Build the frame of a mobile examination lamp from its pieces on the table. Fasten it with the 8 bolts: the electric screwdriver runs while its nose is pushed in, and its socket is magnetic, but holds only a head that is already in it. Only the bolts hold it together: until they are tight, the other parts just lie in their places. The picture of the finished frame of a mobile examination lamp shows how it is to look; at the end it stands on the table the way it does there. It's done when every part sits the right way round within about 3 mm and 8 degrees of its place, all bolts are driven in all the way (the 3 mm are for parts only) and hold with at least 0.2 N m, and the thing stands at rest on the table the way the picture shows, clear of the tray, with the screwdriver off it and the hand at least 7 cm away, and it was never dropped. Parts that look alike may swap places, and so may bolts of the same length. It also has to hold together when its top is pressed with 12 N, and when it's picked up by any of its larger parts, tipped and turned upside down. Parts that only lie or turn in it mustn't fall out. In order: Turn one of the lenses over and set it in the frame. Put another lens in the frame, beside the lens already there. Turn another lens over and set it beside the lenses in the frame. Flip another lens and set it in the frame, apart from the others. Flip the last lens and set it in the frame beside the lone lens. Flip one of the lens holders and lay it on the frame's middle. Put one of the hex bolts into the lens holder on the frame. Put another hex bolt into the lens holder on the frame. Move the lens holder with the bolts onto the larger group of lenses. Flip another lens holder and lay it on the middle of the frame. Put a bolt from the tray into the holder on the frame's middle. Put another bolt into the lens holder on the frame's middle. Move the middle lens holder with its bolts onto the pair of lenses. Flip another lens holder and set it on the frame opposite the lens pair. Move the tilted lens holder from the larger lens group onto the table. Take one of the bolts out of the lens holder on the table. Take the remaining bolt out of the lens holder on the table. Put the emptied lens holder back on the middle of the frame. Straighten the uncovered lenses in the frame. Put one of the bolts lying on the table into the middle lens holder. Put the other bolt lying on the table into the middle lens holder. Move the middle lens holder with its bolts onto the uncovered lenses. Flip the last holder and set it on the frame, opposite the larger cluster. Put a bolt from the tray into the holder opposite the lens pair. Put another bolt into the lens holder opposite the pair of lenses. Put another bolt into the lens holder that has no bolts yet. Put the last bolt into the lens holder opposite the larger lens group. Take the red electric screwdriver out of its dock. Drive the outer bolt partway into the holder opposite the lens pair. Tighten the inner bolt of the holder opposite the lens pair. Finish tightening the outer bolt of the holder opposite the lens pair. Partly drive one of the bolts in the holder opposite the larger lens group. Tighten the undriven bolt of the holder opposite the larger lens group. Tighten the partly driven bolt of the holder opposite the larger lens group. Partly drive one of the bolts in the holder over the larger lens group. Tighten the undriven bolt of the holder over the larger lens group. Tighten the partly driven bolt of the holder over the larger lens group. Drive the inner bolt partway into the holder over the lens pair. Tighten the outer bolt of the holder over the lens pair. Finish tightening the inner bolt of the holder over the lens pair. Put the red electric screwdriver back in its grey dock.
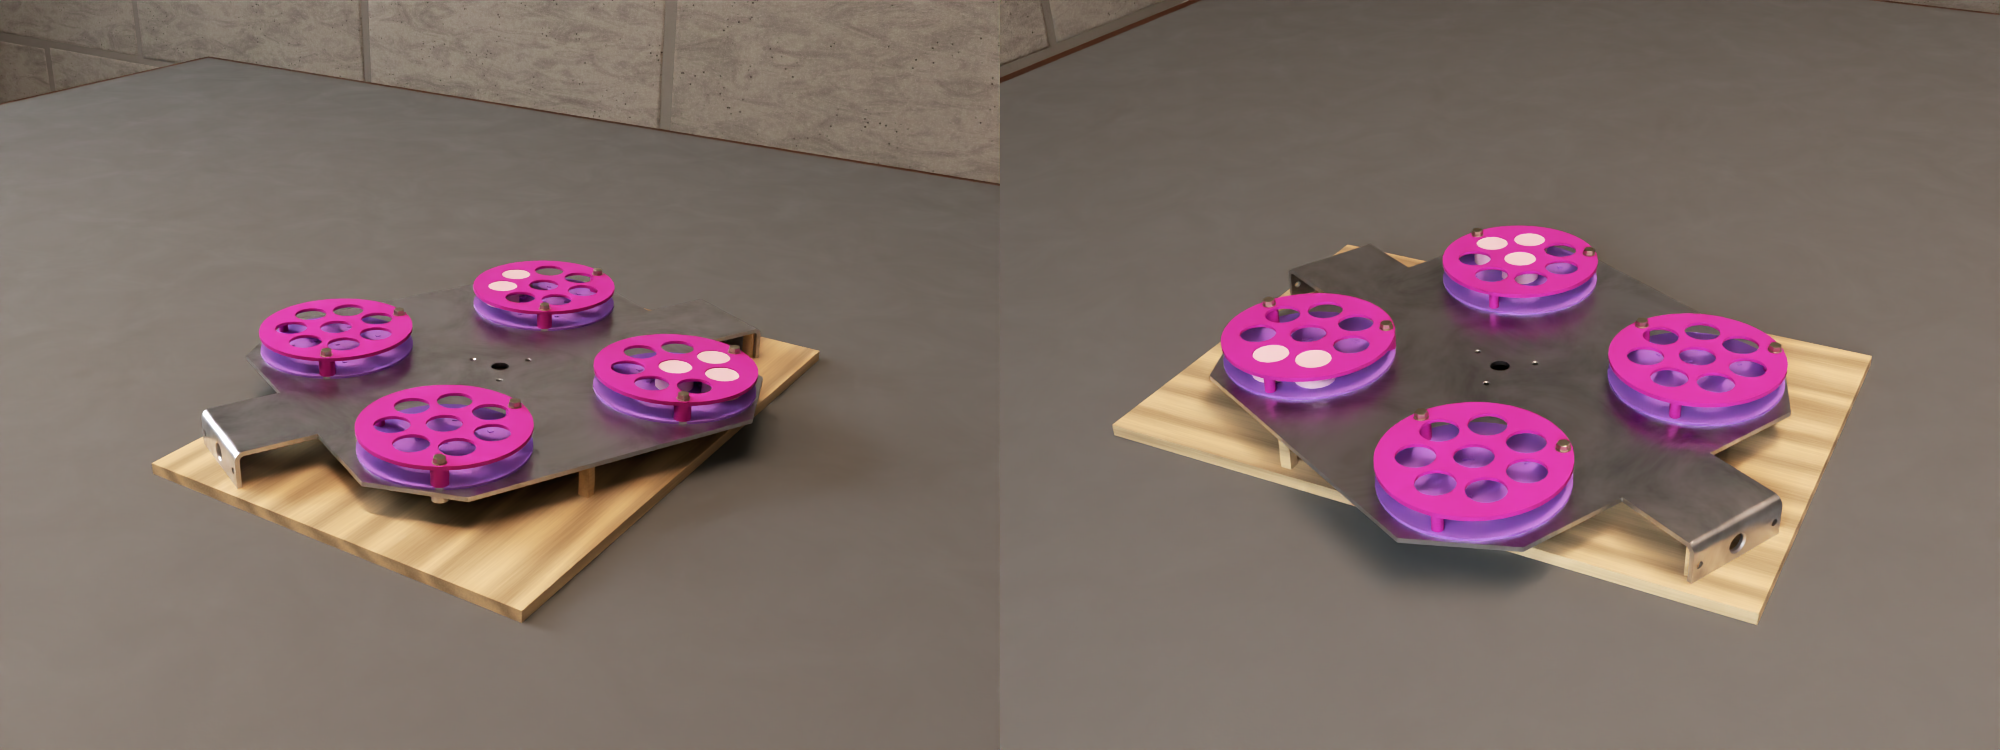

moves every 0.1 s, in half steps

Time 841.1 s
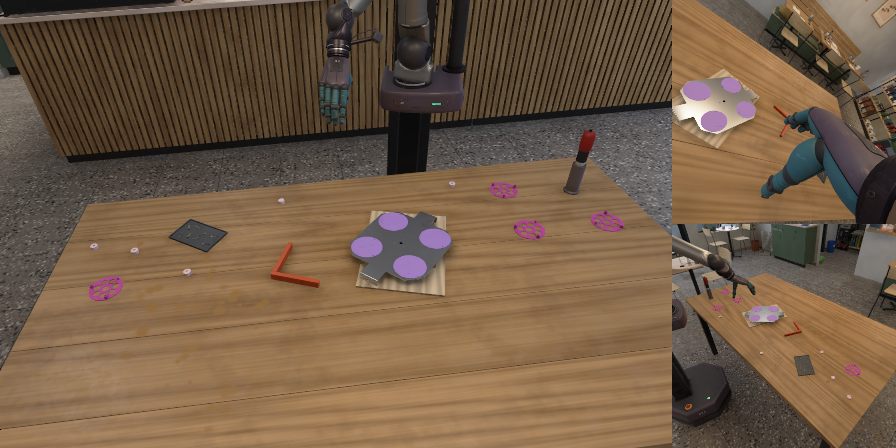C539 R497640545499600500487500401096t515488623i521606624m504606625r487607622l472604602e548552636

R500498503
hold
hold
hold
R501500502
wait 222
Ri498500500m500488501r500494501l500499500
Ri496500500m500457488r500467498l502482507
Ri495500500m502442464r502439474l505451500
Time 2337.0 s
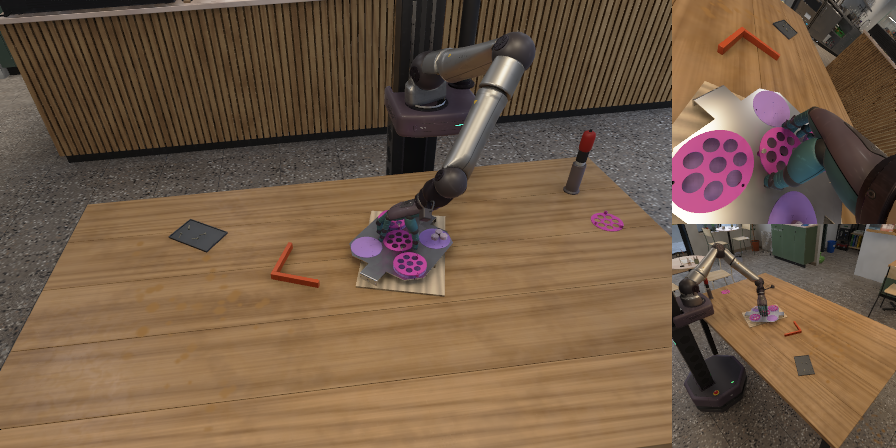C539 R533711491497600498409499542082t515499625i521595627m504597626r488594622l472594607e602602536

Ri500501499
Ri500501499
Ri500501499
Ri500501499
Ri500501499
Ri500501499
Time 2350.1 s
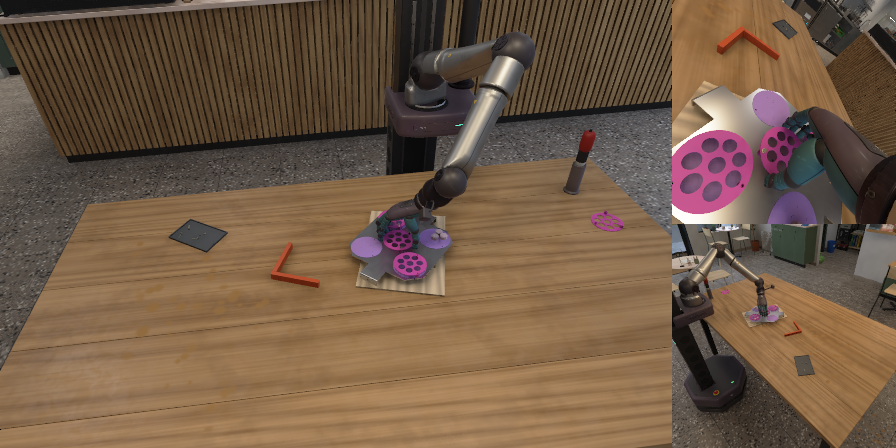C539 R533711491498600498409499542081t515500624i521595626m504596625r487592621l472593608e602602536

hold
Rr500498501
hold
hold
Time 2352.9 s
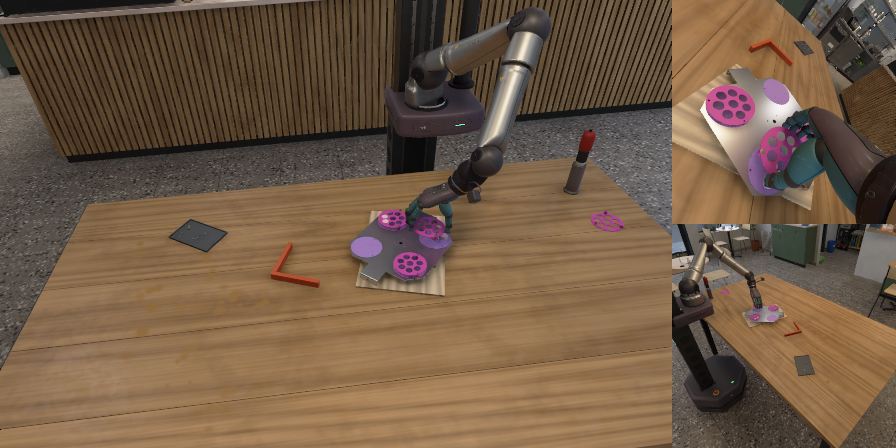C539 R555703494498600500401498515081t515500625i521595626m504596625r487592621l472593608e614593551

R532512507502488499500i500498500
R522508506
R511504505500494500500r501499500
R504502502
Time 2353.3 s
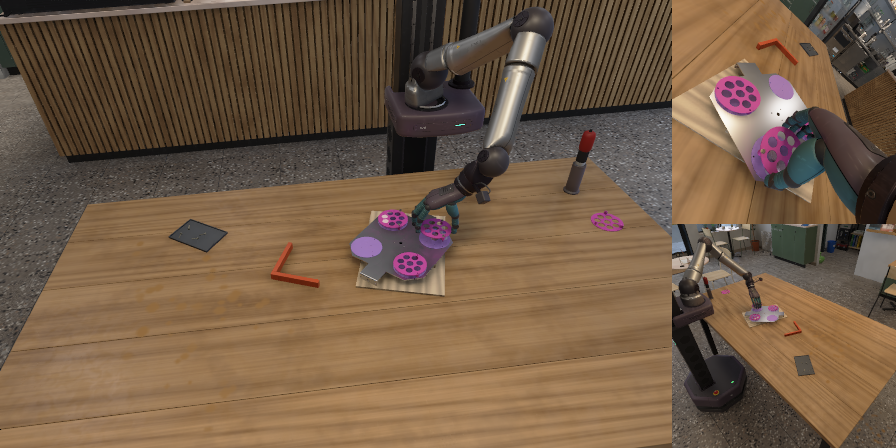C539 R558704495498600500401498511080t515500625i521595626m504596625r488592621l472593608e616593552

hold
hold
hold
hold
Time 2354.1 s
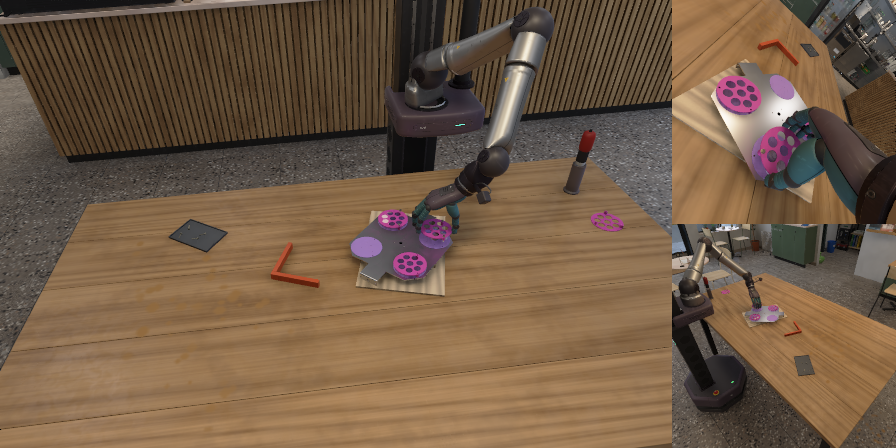C539 R559704494498600500401498510080t515500625i521595626m504596625r488592621l472593608e616593552

hold
hold
hold
hold
hold
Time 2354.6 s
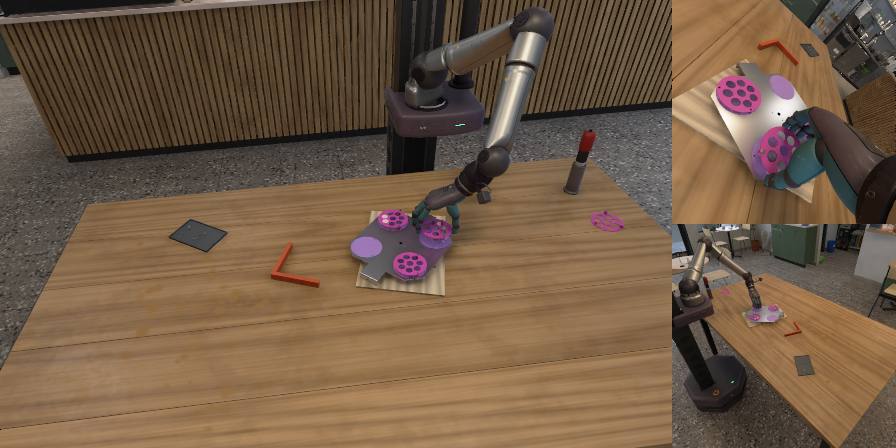C539 R559704494498600500401498510080t515500625i521595626m504596625r488592621l472593608e616593552

hold
hold
hold
hold
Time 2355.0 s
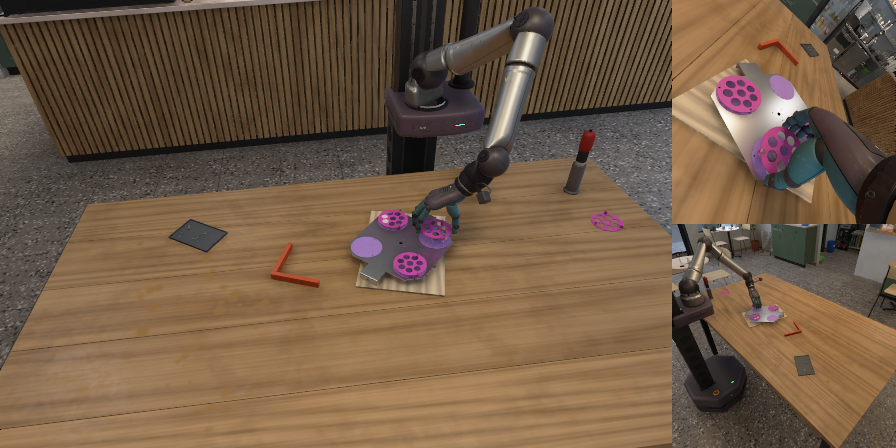C539 R559704494498600500401498510080t515500625i521595626m504596625r488592621l472593608e616593552

hold
hold
hold
hold
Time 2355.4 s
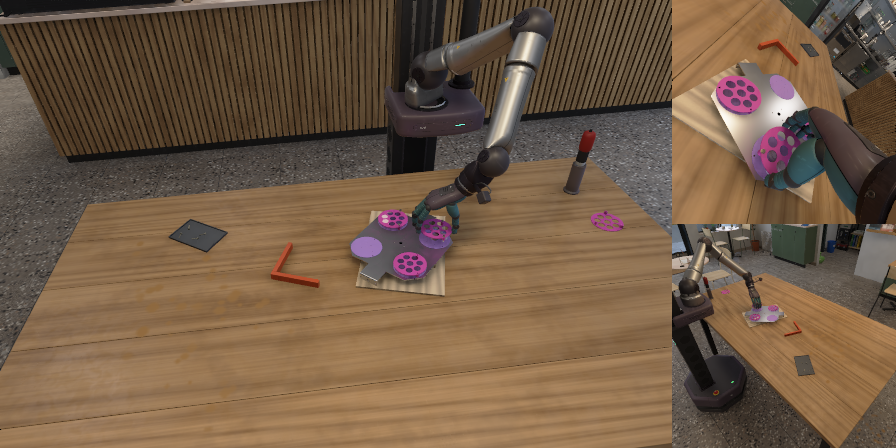C539 R559704494498600500401498510080t515500625i521595626m504596625r488592621l472593608e616593552

hold
hold
hold
hold
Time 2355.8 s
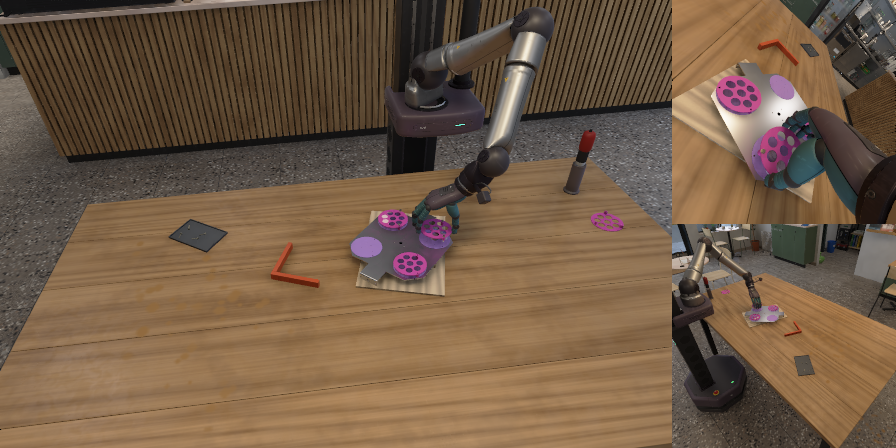C539 R559704494498600500401498510080t515500625i521595626m504596625r488592621l472593608e616593552

hold
hold
hold
hold
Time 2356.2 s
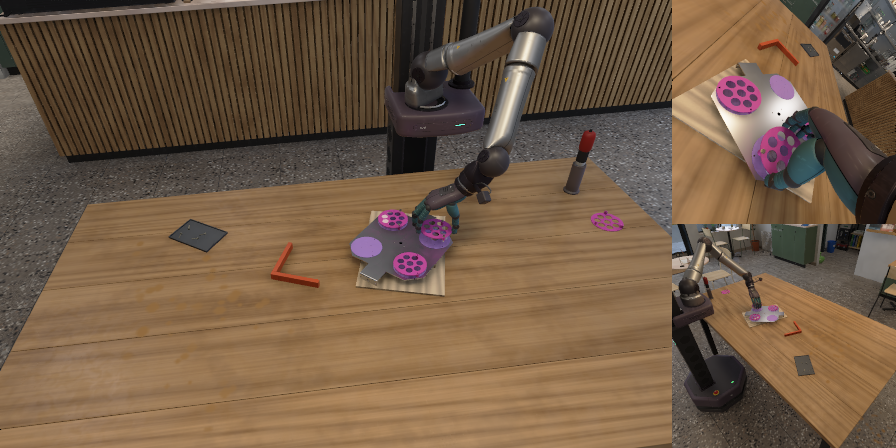C539 R559704494498600500401498510080t515500625i521595626m504596625r488592621l472593608e616593552

hold
hold
hold
hold
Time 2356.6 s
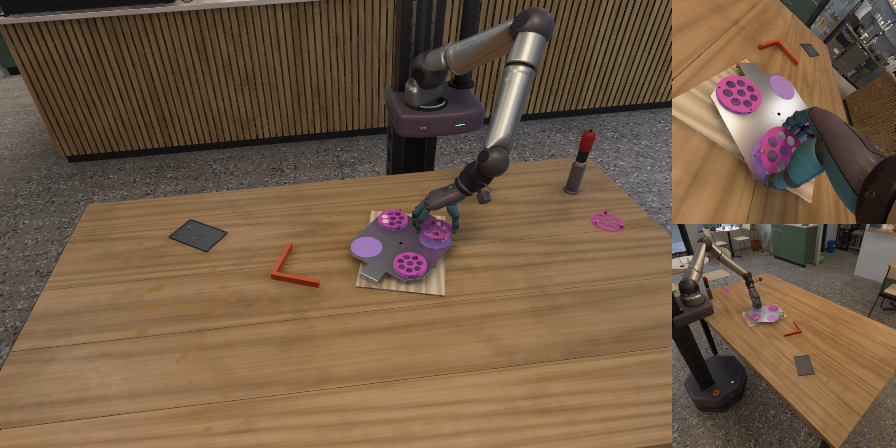C539 R559704494498600500401498510080t515500625i521595626m504596625r488592621l472593608e616593552

hold
hold
hold
hold
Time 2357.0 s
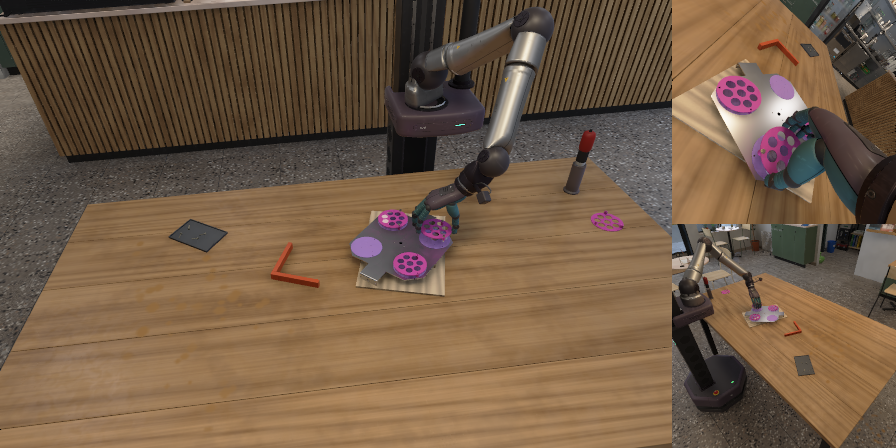C539 R559704494498600500401498510080t515500625i521595626m504596625r488592621l472593608e616593552

hold
hold
hold
hold
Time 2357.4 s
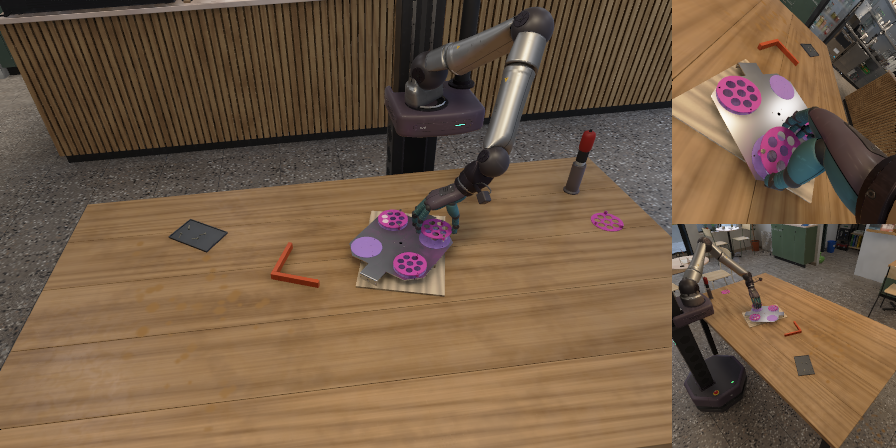C539 R559704494498600500401498510080t515500625i521595626m504596625r488592621l472593608e616593552

hold
hold
hold
hold
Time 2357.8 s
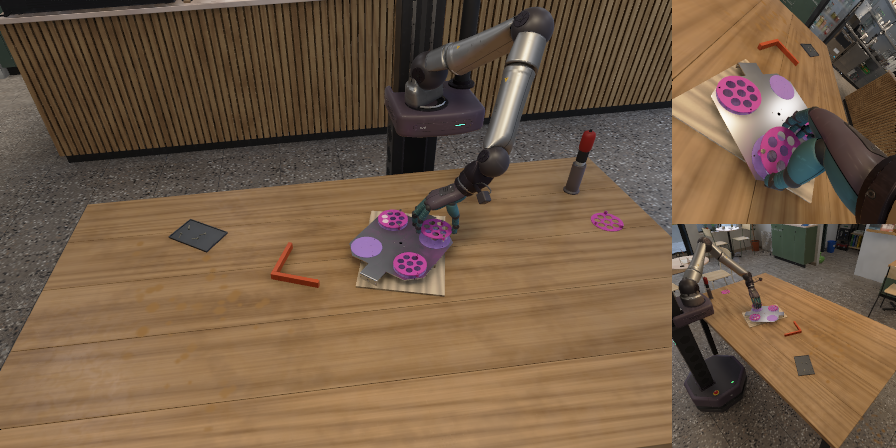C539 R559704494498600500401498510080t515500625i521595626m504596625r488592621l472593608e616593552

hold
hold
R498502501502500499500
R498506501503500498500
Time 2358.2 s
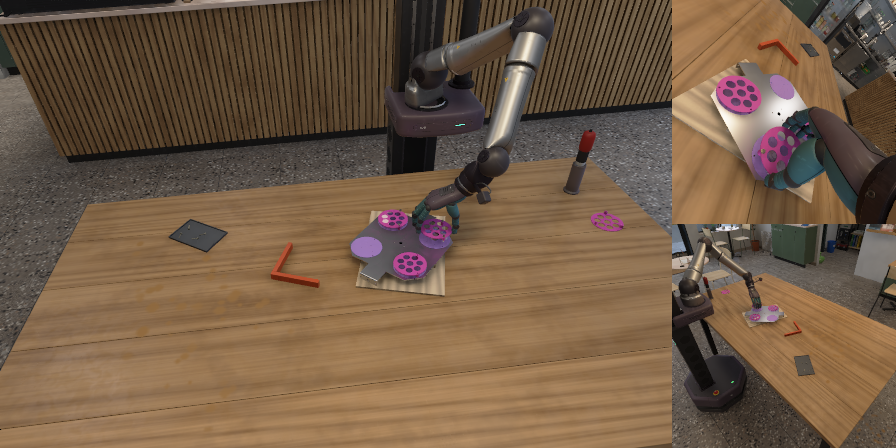C539 R559704494498600501401498510080t515500625i521595626m504596625r488592621l472593608e616593552

R498512501504500499500
R498516501504500499500
R500516503
R498514501
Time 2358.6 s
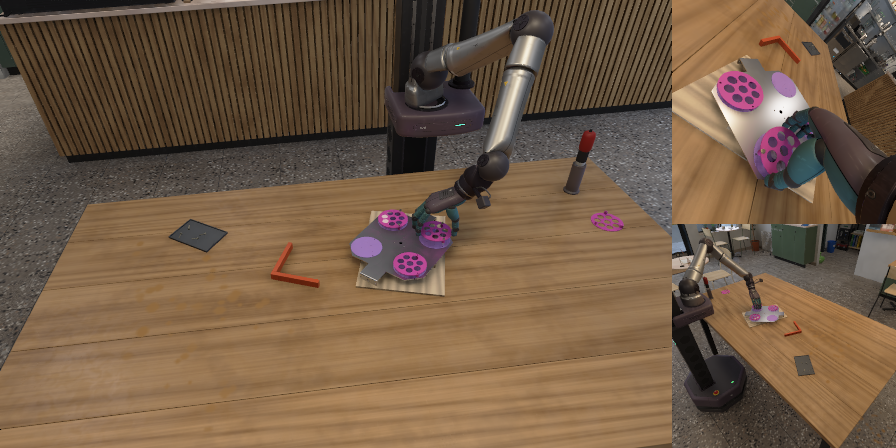C539 R559707495498600503401498510080t515500625i521595626m504596625r488592621l472593608e616595551

R498510501
R498506501
hold
hold
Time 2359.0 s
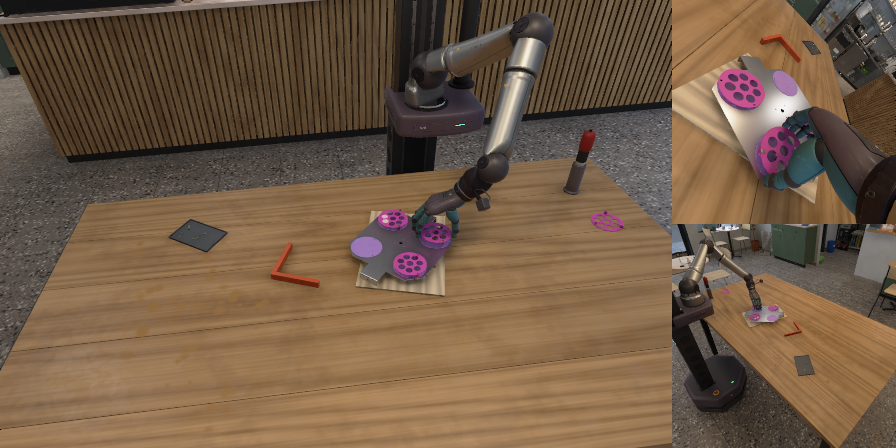C539 R559708494498600503401498510080t515500625i521595626m504596625r488592621l472593608e616596550

R498500501
hold
hold
hold
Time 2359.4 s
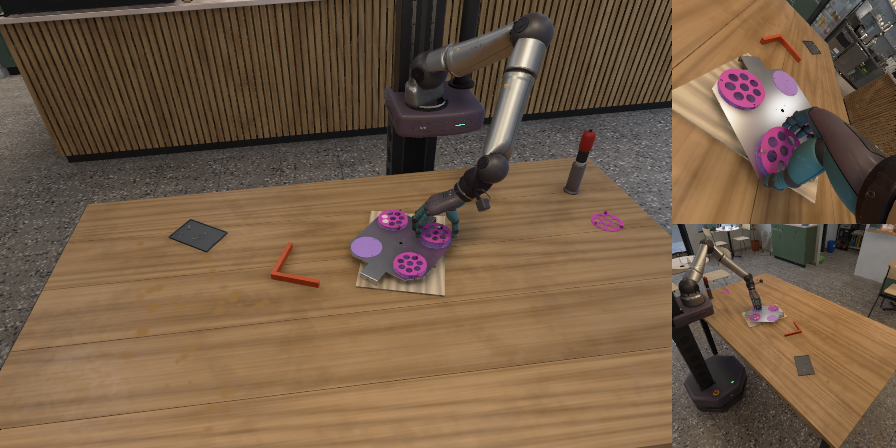C539 R559708494498600503401498510080t515500625i521595626m504596625r488592621l472593608e616596550

Rr499499500
hold
hold
hold
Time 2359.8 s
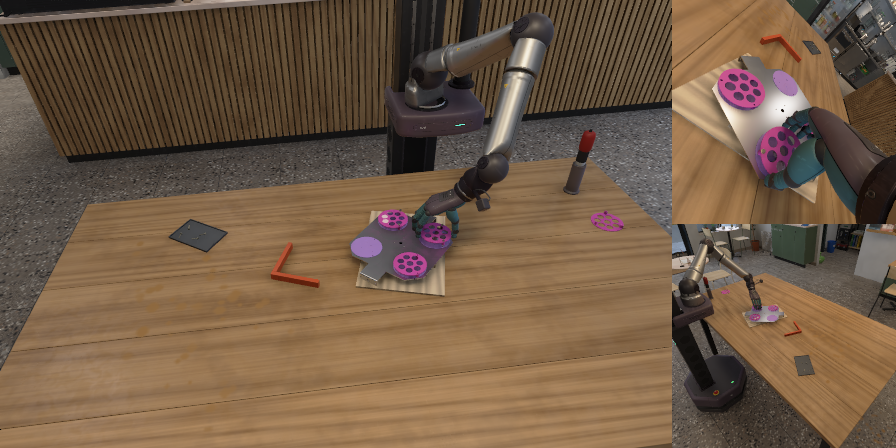C539 R559708494498600503401498510080t515500625i521595626m504596625r487592621l472593608e616596550

Rr501499500
hold
hold
hold
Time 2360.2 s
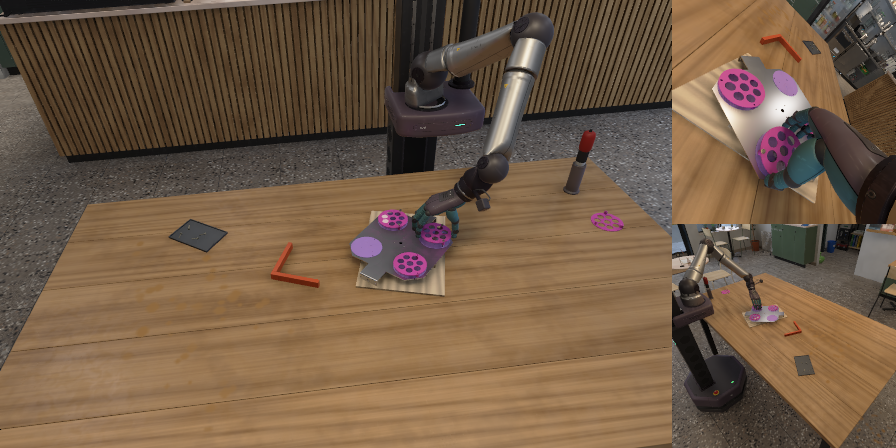C539 R559708494498600503401498510080t515500625i521595626m504596625r487592621l472593608e616596550

hold
hold
hold
hold
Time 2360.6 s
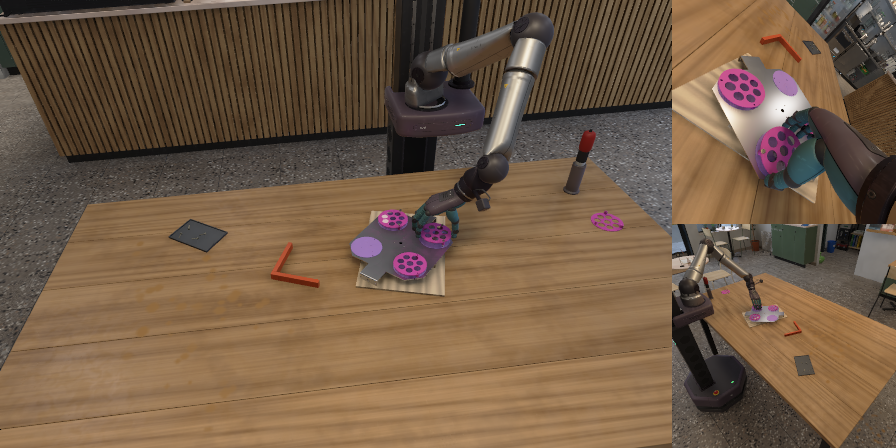C539 R559708494498600503401498510080t515500625i521595626m504596625r487592621l472593608e616596550

hold
hold
hold
hold
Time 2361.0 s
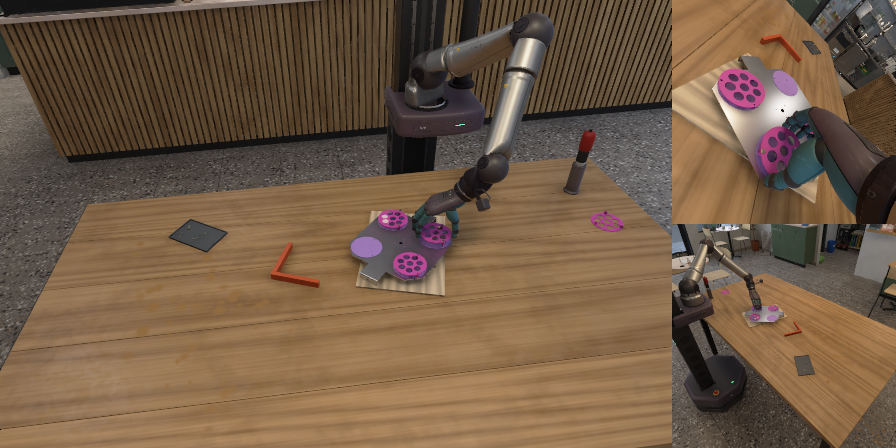C539 R559708494498600503401498510080t515500625i521595626m504596625r487592621l472593608e616596550

hold
hold
hold
hold
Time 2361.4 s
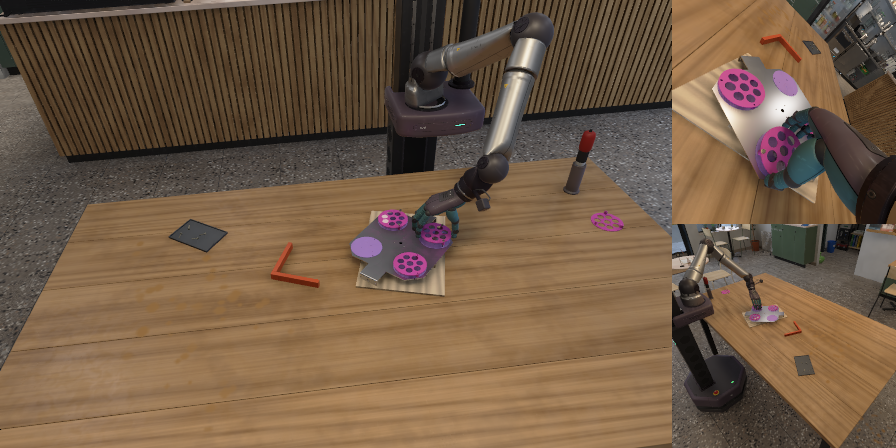C539 R559708494498600503401498510080t515500625i521595626m504596625r487592621l472593608e616596550

hold
hold
hold
hold
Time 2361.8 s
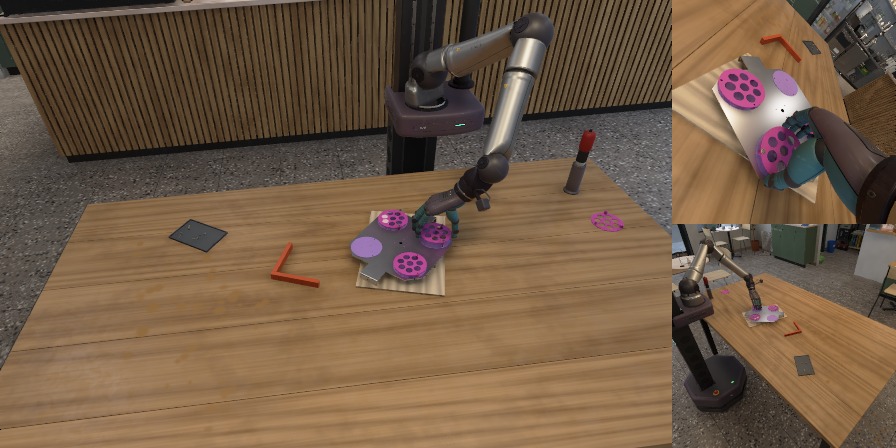C539 R559708494498600503401498510080t515500625i521595626m504596625r487592621l472593608e616596550

hold
hold
hold
hold
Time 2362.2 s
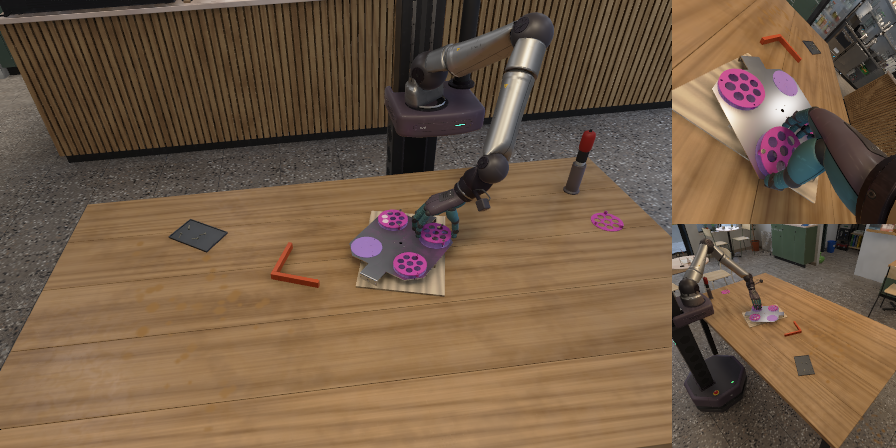C539 R559708494498600503401498510080t515500625i521595626m504596625r487592621l472593608e616596550

hold
hold
hold
hold
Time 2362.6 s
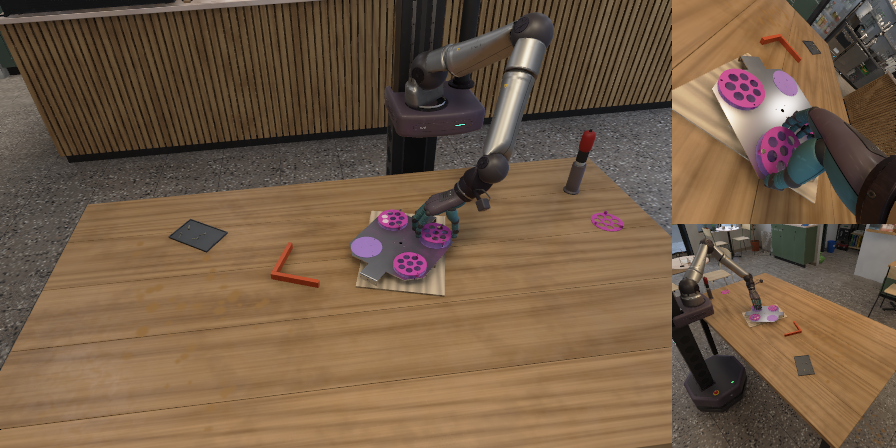C539 R559708494498600503401498510080t515500625i521595626m504596625r487592621l472593608e616596550

hold
hold
hold
hold
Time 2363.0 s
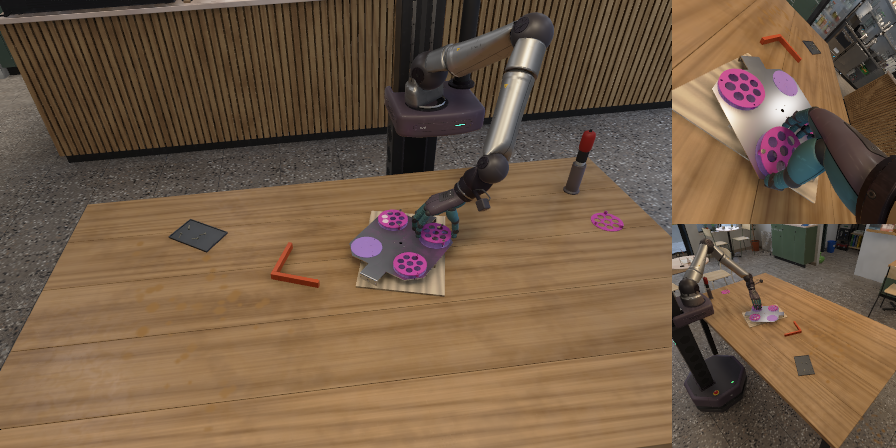C539 R559708494498600503401498510080t515500625i521595626m504596625r487592621l472593608e616596550

hold
R497498502
hold
hold
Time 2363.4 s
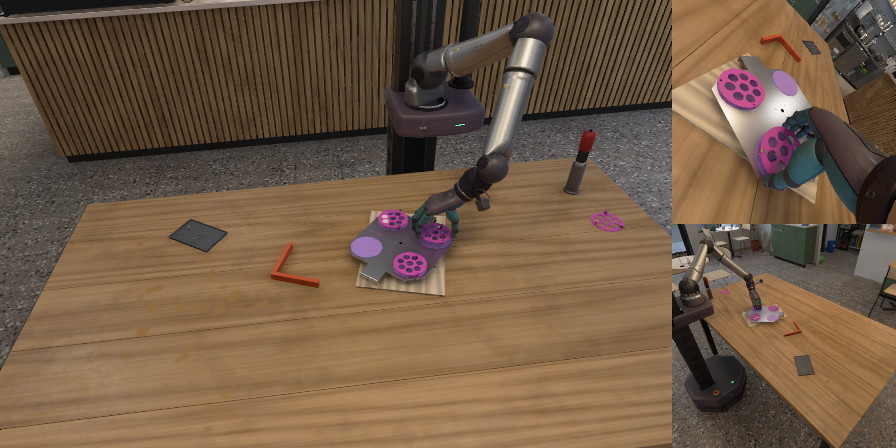C539 R559708495498600503401498510080t515500625i521595626m504596625r487592621l472593608e616596550

hold
hold
hold
hold
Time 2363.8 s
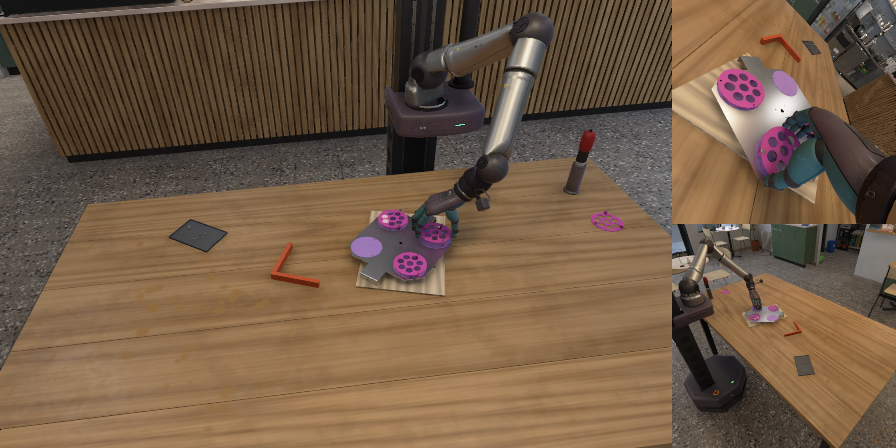C539 R558708495498600503401498510080t515500625i521595626m504596625r487592621l472593608e616596550

hold
hold
hold
hold
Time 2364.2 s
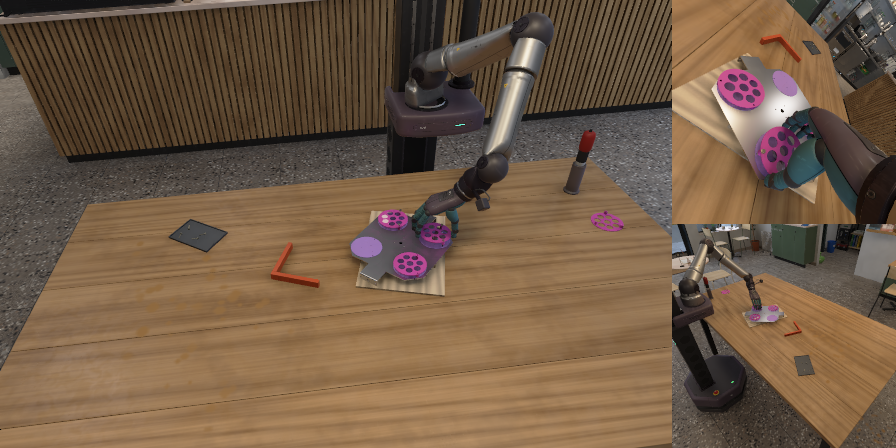C539 R559708495498600503401498510080t515500625i521595626m504596625r487592621l472593608e616596550

hold
hold
R497504502
R497512502
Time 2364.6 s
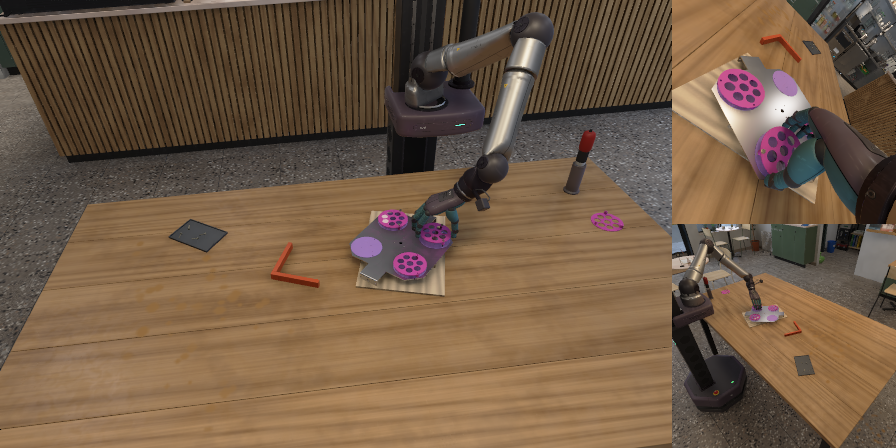C539 R558708495498600503401498510080t515500625i521595626m504596625r487592621l472593608e616596550

R498518501e496516498
R498516501
hold
hold
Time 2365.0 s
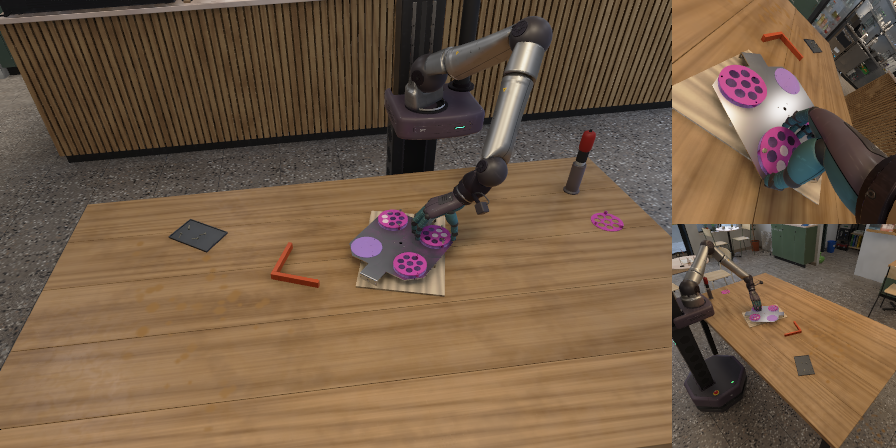C539 R558711495499600503401498510080t515500625i521595626m504596625r487592621l472593608e615598550

hold
Rl500499500
Ri500498500
hold
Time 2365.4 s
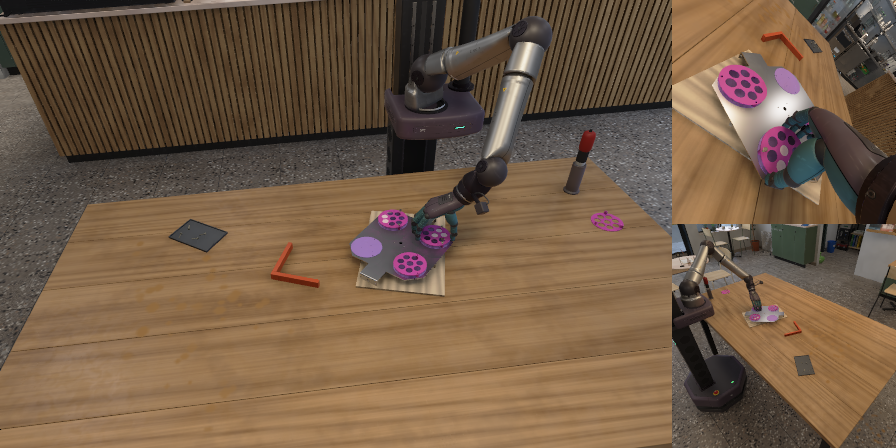C539 R558711495499600503401498510078t515502625i521594626m504595625r488591621l472592608e615598550

Rm500496500
Rt500505500i500498500r500499500l500499501
Rm500498500
Rt500505500
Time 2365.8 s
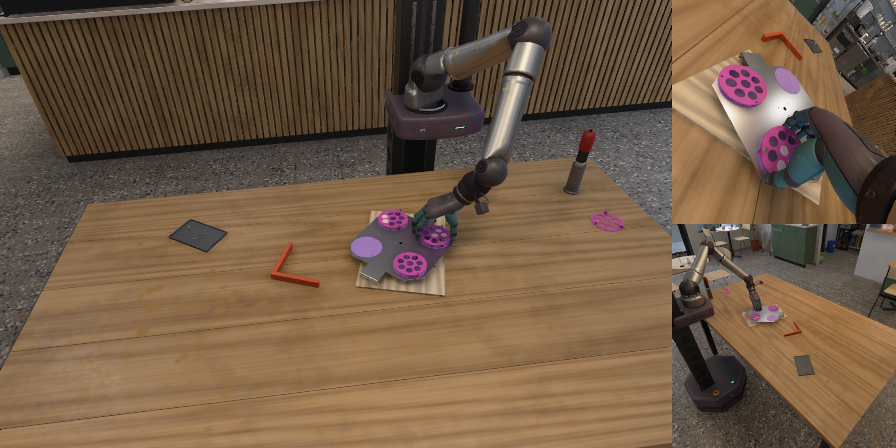C539 R558711495498600503401498510075t515503625i521593625m504594625r488591621l472591609e615598550

Rt500506500i500498500m500497500
Rt500503500m500498500
Rt500501500i500499500m500499500
Rt500498500i500502500m500502500r500502500l500502499
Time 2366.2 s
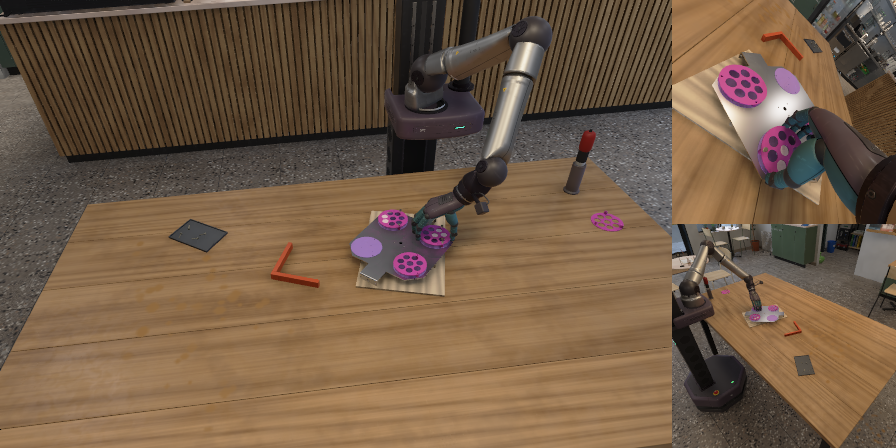C539 R558711495498600503401498510076t515502625i521593625m504594625r488591621l472591609e615598550

Rt500496500i500505500m500504500r500504500l500504498
Rt500492500i500508500m500509500r500511500l500510496
Rt500491500i500508500m500508500r500511500
Rt500493499l500507497
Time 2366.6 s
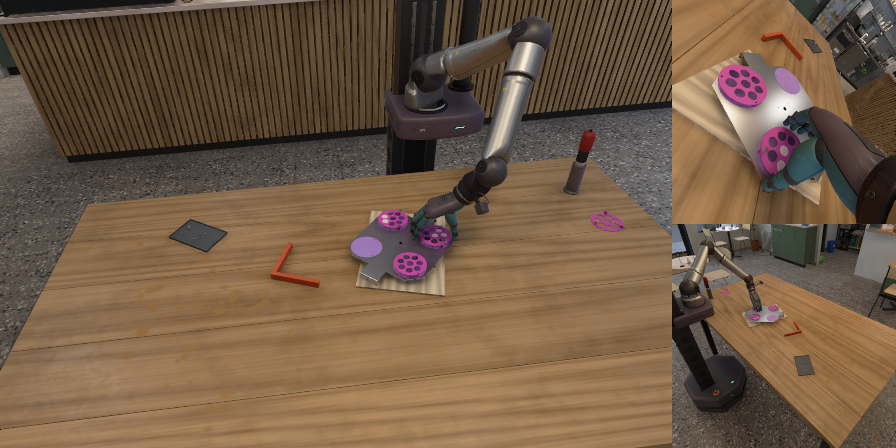C539 R558711495498600503401498510093t515494625i521602625m504602626r487601622l472597606e615598550

Rl499505497
hold
hold
hold
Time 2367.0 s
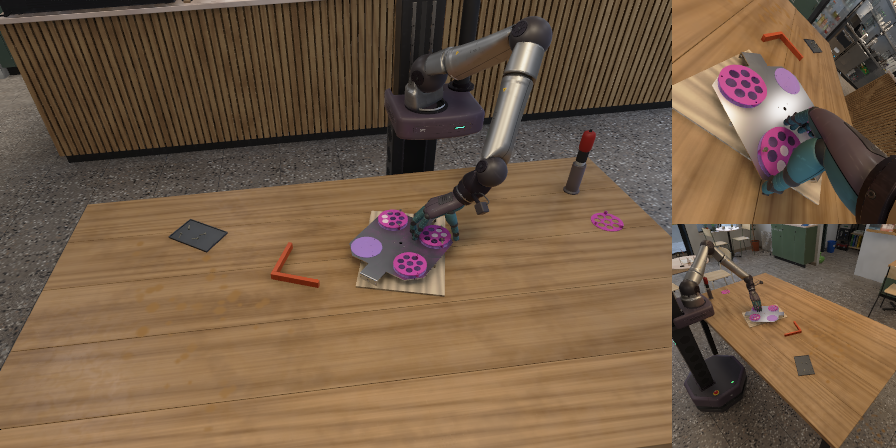C539 R558711495498600503401498510096t515491624i521603625m504603625r487604621l472599605e615598550

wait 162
R498494501
R498488501
R498478501
R498466501
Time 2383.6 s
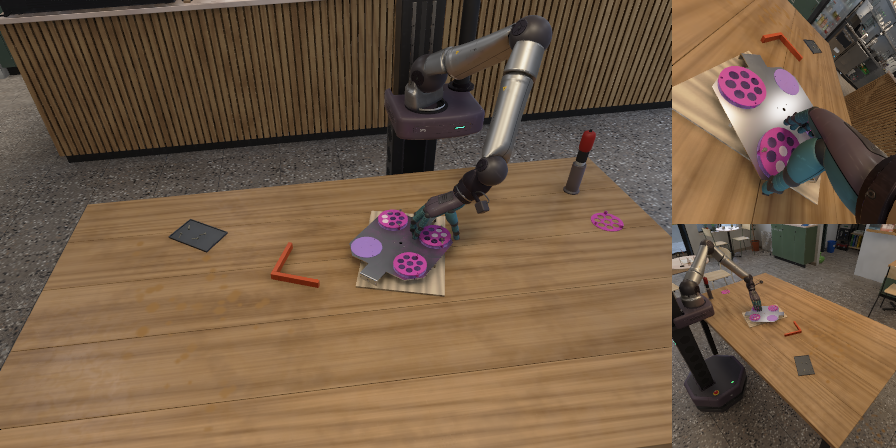C539 R558709495499600503401498510096t515491624i521603625m504603625r487604621l472599605e615597550

R498458501
R500454503
R500462503
R497470502
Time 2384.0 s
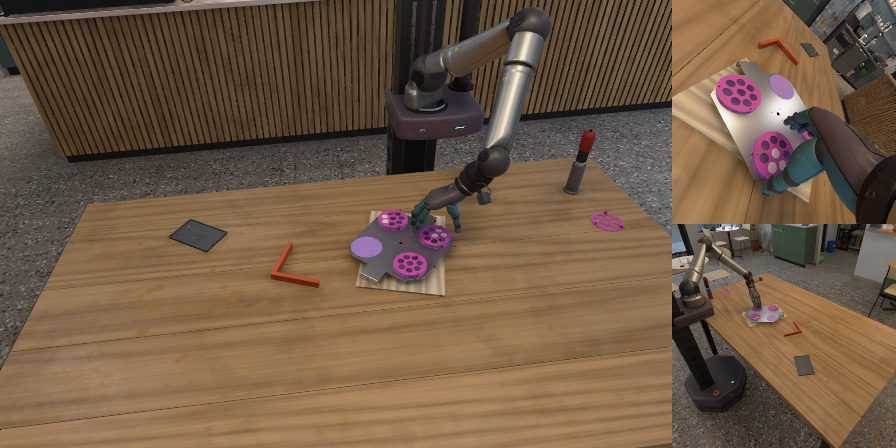C539 R559703495499600503401498510096t515491624i521603625m504603625r487604621l472599605e614593553

hold
hold
R498496501
hold
hold
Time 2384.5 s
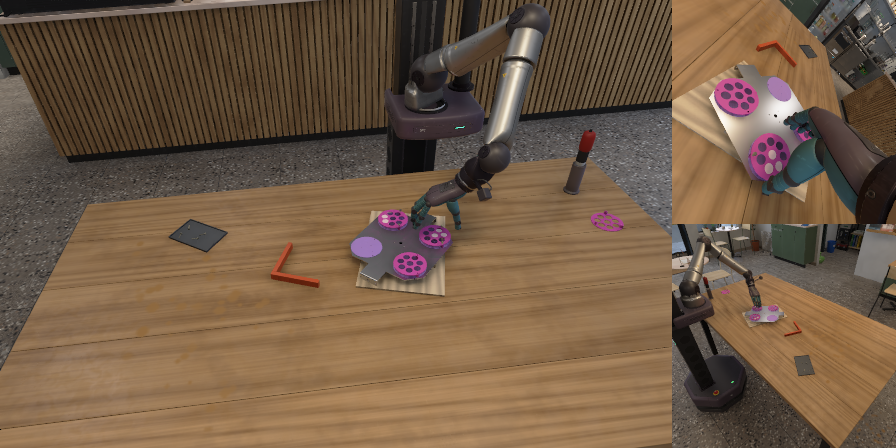C539 R558701495498600503401498510096t515491624i521603625m504603625r487604621l472599605e614591554

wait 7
Rt500499500i498501500m500491500r500497501l500503498
Ri496501499m500469492r500478498l501491503
Rt500498499i495502499m501449471r501444479l504460500
Rt500498499m502455457r502444454l506443476
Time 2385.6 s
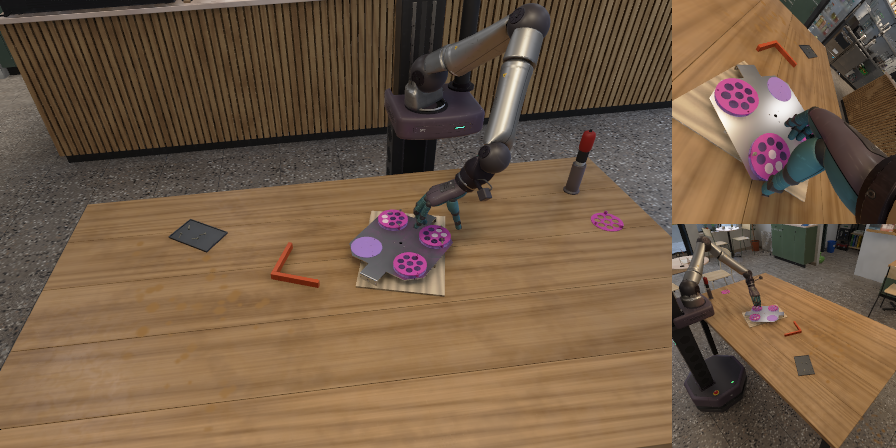C539 R559701495498600503401498510080t515490624i517602625m505567614r487573617l474581611e614591554

Rm501476465r503468450l504456453
Ri499502499l502484459
Rm501498493l500501479
Rm501500494l501501496
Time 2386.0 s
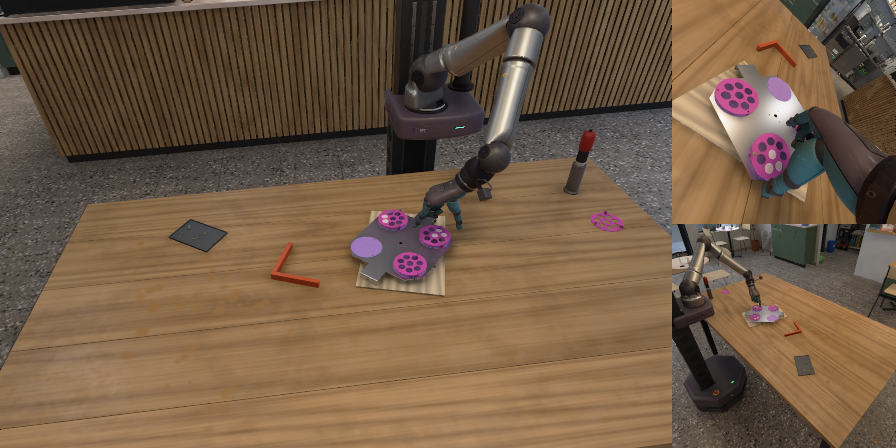C539 R559701495498600503401498510071t515488623i516604624m506544579r490541568l478538562e614591554

Rr500500498l501500498
Rm500500498l501500498
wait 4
R498498501
R498486501
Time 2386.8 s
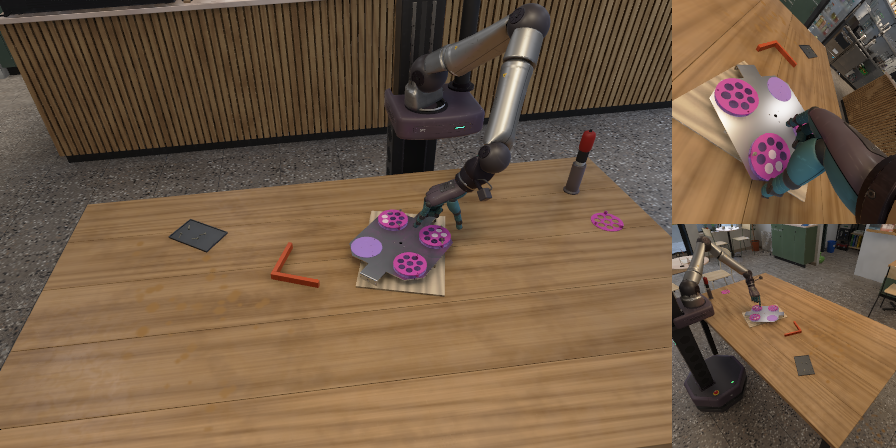C539 R558701495498600503401498510071t515488623i516603625m506544575r490541566l479539560e614591554

R498470501
R498438501
R498410501
R498386501
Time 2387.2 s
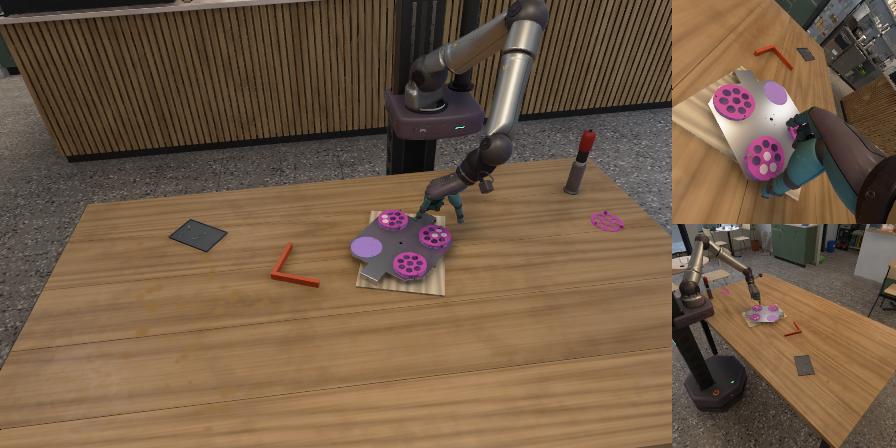C539 R559693494498600503401498510071t515488623i516603625m506544575r490541566l479539560e613587557

R498372501
R498364501
R498360501
R498360501
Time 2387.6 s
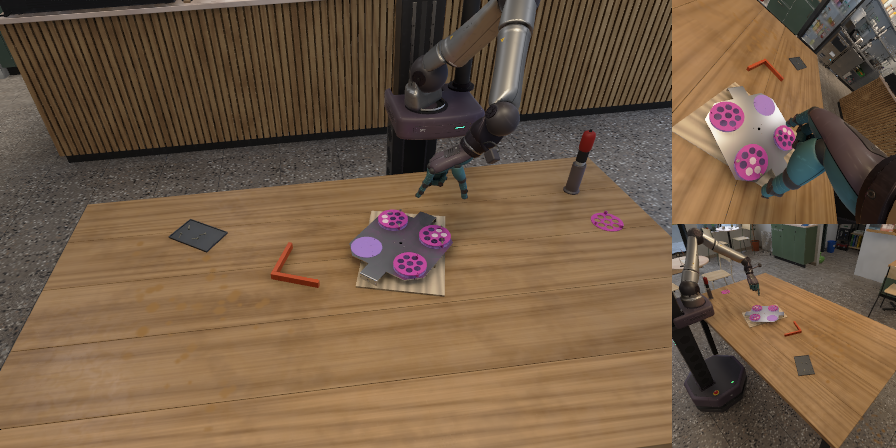C539 R559673494499600503401498510071t515488623i516604624m506544575r490541566l479539560e608576566

R498360501
R497360502
R497360502
R497364502
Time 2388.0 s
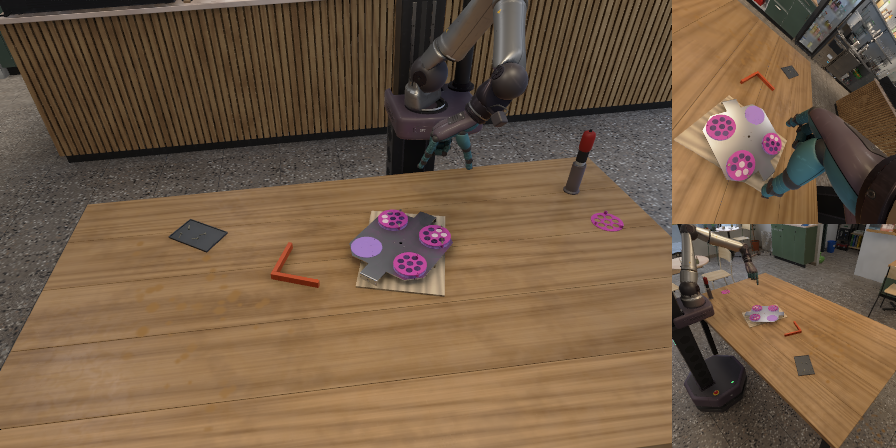C539 R559651494499600503401498510071t515488623i516604624m506544575r490541566l479539560e603569574

R495372504
R497396502
R498424504
R498454504
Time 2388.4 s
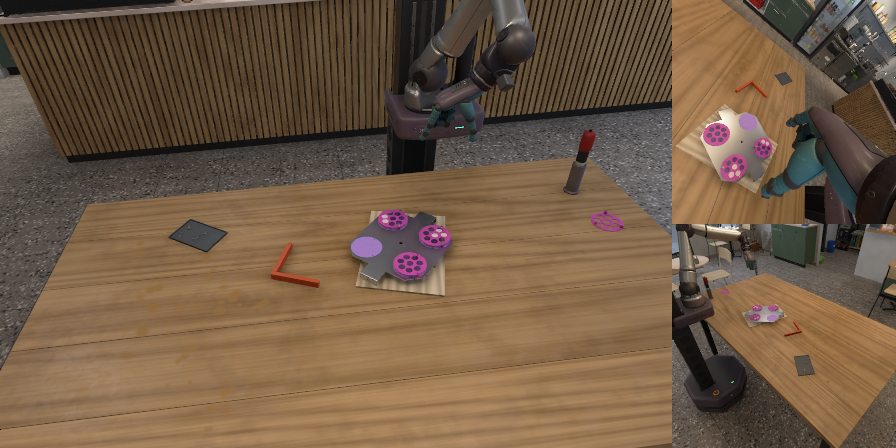C539 R558635495499600503401498510071t515488623i516604624m506544575r490541566l479539560e599565579

hold
hold
hold
hold
hold
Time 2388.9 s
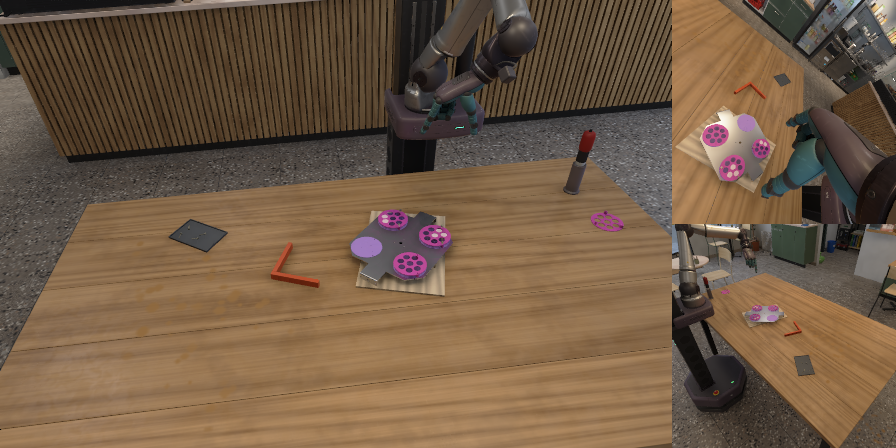C539 R559631495498600503401498510071t515488623i516604624m506544575r490541566l479539560e598564580

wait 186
R498500501
R502502499502496499500
R505504496503492498500t500511502i499494501
R514510492506486498500t500517500i499488501
R523516491508478497500t500516496i500488500
